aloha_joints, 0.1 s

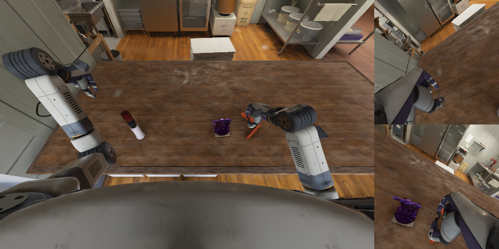R joints -3 36 5 132 34 -83 28, 454 -286 164, 7 16 -98, 100 -6 6, 15, tips 17 25 107, 18 66 108, 6 44 66, -10 42 59, -21 41 54. L joints 33 17 21 113 13 -113 -8, 530 409 267, 0 0 -100, -99 -17 0, 12, tips 15 -27 124, 15 -66 126, 6 -43 74, -10 -40 66, -21 -39 60. Torso joints 720. Base. Head 0 58. Camera 119 0 657, 53 0 -85, 0 -100 0
[0.570, 0.295, 0.373, 1.970, 0.222, -1.966, -0.142, 0.13, 0.015, -0.027, 0.124, 0.015, -0.066, 0.126, 0.006, -0.043, 0.074, -0.010, -0.040, 0.066, -0.021, -0.039, 0.060, -0.045, 0.634, 0.079, 2.304, 0.591, -1.440, 0.491, 0.16, 0.017, 0.025, 0.107, 0.018, 0.066, 0.108, 0.006, 0.044, 0.066, -0.010, 0.042, 0.059, -0.021, 0.041, 0.054, 0.720, 0.000, 0.000, 0.000, 0.002, 1.013]

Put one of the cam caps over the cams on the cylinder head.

[0.570, 0.295, 0.373, 1.970, 0.222, -1.966, -0.142, 0.13, 0.015, -0.027, 0.124, 0.015, -0.066, 0.125, 0.007, -0.043, 0.073, -0.010, -0.040, 0.066, -0.021, -0.039, 0.059, -0.027, 0.640, 0.009, 2.315, 0.493, -1.454, 0.490, 0.00, 0.017, 0.027, 0.105, 0.018, 0.062, 0.106, 0.006, 0.044, 0.067, -0.010, 0.041, 0.060, -0.021, 0.040, 0.054, 0.720, 0.000, 0.000, 0.000, 0.004, 1.013]
